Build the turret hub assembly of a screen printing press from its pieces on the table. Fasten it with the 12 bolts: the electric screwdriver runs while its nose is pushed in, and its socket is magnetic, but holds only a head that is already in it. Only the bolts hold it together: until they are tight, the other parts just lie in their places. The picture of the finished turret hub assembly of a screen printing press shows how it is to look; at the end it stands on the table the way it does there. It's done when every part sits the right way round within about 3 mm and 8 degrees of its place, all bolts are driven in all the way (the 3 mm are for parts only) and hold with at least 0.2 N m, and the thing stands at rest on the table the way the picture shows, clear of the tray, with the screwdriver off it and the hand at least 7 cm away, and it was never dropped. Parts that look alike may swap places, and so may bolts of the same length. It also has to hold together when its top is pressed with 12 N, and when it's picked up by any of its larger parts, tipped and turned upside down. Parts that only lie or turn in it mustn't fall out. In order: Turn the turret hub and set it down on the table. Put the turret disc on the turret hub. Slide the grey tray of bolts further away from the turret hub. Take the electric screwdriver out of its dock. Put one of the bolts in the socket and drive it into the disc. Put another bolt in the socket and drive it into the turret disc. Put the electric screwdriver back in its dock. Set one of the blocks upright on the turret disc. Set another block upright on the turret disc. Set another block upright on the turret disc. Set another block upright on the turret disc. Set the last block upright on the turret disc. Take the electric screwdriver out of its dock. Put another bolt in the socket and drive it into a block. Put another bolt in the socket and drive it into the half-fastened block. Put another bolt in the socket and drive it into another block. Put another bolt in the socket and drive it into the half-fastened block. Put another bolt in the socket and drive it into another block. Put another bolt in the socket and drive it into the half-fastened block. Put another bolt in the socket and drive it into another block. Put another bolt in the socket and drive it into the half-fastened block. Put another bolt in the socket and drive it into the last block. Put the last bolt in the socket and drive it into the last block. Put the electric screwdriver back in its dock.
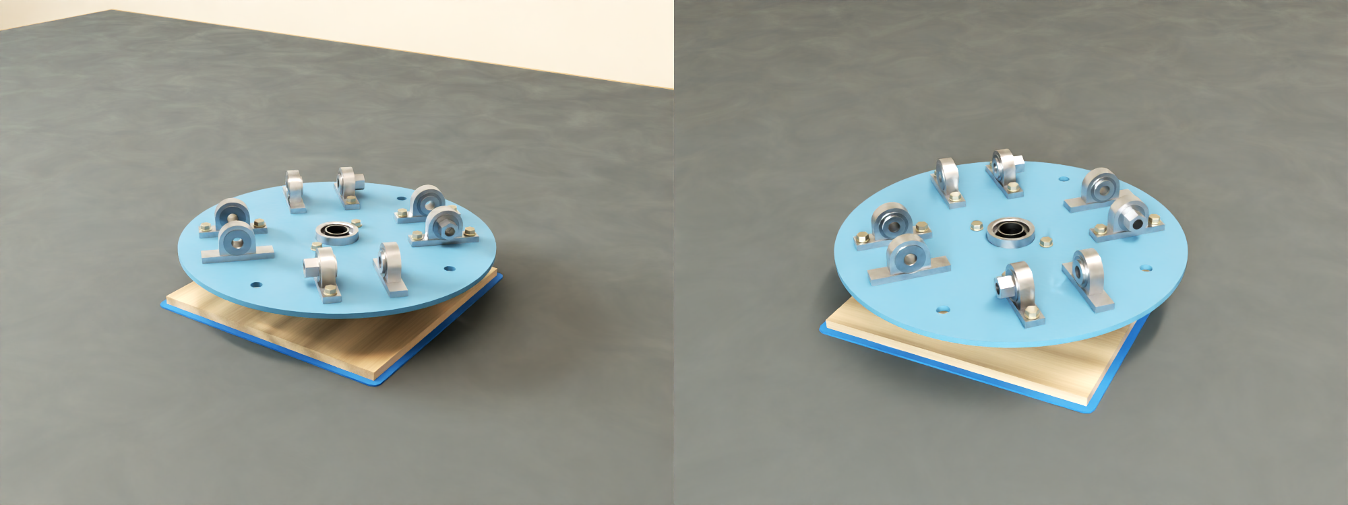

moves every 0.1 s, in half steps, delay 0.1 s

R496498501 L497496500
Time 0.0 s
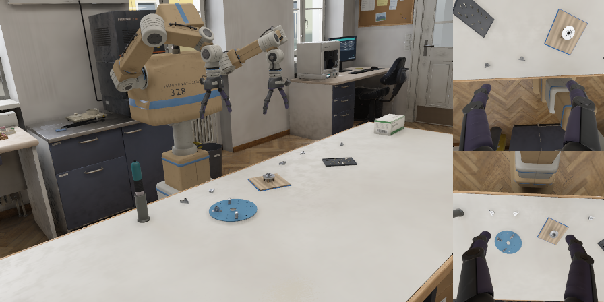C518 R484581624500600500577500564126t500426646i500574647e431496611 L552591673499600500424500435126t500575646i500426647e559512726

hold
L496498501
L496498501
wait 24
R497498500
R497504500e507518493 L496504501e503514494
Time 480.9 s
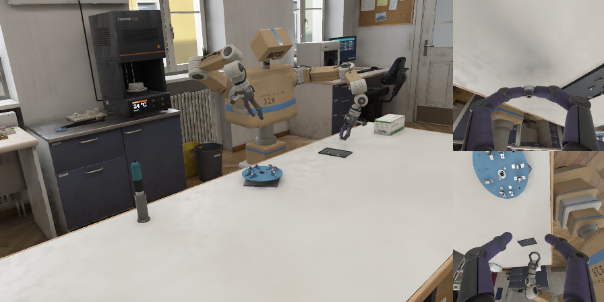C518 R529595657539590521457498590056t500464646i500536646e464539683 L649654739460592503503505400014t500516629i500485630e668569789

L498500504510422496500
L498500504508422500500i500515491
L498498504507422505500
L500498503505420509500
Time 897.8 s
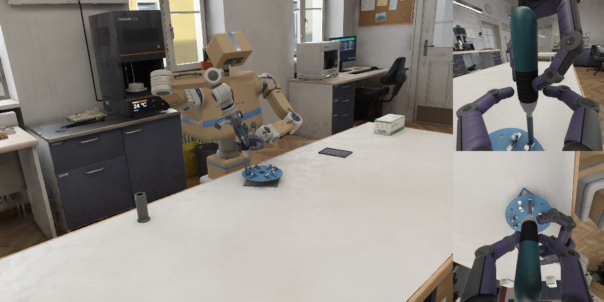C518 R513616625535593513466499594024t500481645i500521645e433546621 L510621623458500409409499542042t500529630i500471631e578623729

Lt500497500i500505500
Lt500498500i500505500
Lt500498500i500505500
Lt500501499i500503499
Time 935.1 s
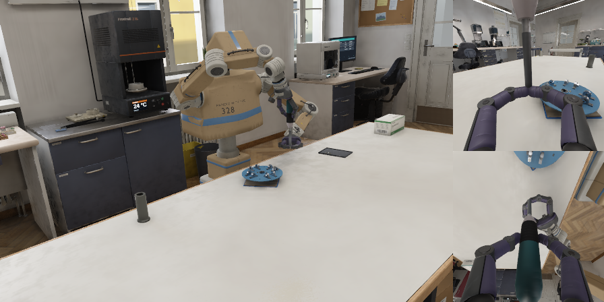C518 R565596653529592525437499578024t500481645i500521645e486533647 L564633653480501402402498520000t500507630i500494631e607618767

L496506501i500504497
L496506501t500499499i500503497
R496494501 L497508500i500501499
L497508500
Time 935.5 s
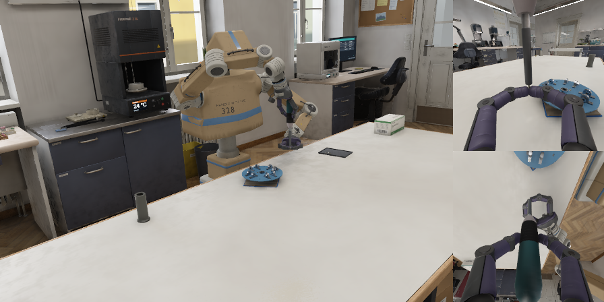C518 R565596653529592525437499577024t500481645i500521645e486533647 L564634653480501402402498520000t500507630i500494631e606619767

L496508501
L497508500
L497508500
L499506501
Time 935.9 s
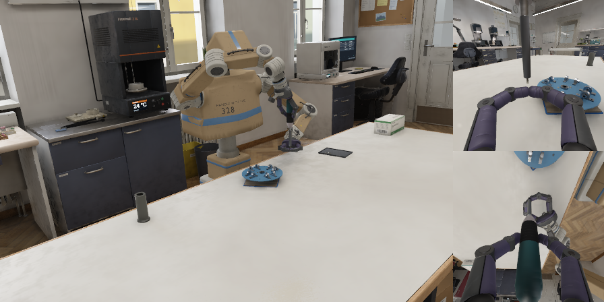C518 R565596653529592525437499578024t500481645i500521645e486532647 L564637653480501402402498520000t500507630i500495630e605620767

hold
hold
hold
hold
hold
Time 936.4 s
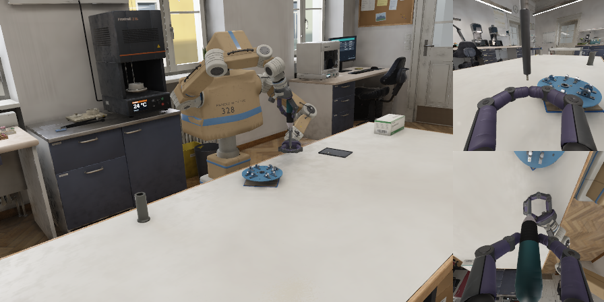C518 R565596653529592525437499578024t500481645i500521645e486532647 L564638653480501402402498520000t500507630i500495630e605620767

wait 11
R493496501 L497496503t500501500
R480496496500504500500 L496494520t500505501i500495501e508494509
R461498490500508500500 L493490537t500514502i500484501
R440504485500514500500 L462478530499496499500t500521501i500477501
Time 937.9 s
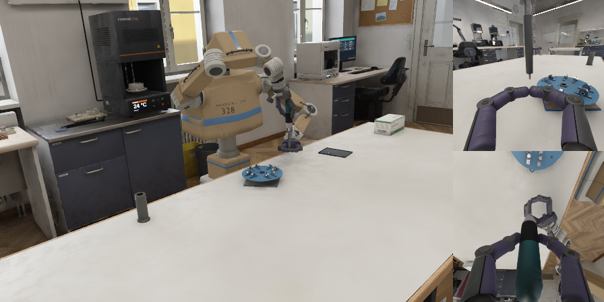C518 R563596653530592524438499579024t500481645i500521645e484532646 L564637656480501402402498520001t500510630i500492630e606620768

R422512480500520500500 L429464511499490499500t500518500i500480500
R413516477501522499500 L408458498500488500500
R415518478503522500500 L400458495500488500500t500504500e434554452
R420518481501520501500 L403458495499488499500
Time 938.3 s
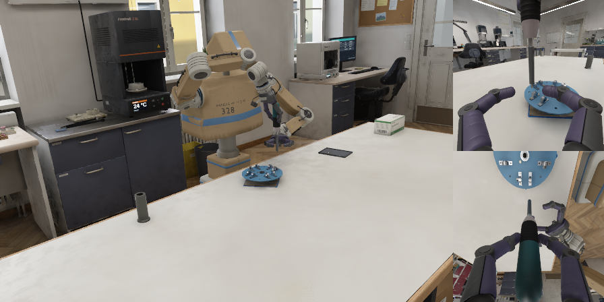C518 R547599648534592519451500587024t500481645i500521645e469533633 L549630658486501401401498514043t500530631i500471631e600626767

R427516483501518501500 L414460495499490499500
R437516485501516501500e441510478 L428466496499490501500t500500499
R447514487500514500500 L441472495499492501500
R461518493500510500500 L457480486500494500500
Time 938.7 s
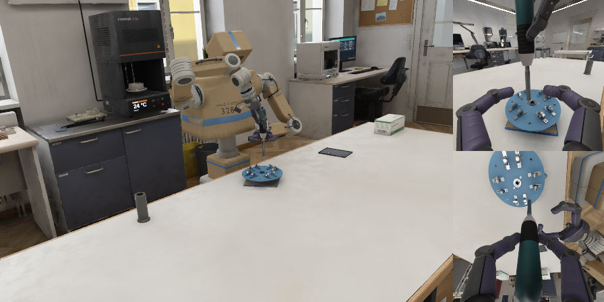C518 R532604644536592515463499593024t500481645i500521645e453537626 L532623656494501400400498506045t500531631i500470631e582637758

R477524499501506501500 L474488478
R492526500500502503500 L490492477e488496473
R499528501 L499496484
R498522504 L500496492
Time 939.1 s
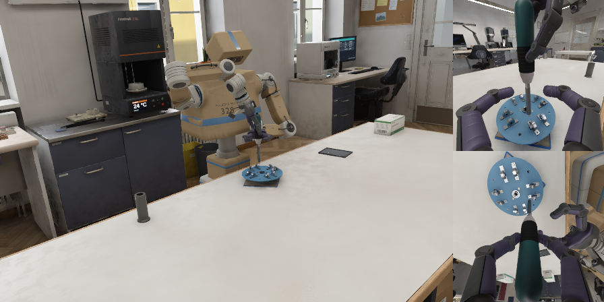C518 R528610642536592514467499594024t500481645i500521645e448540623 L527621651496501400400499504045t500531630i500470631e573639752

R498514504 L500496500
R498506504
hold
hold
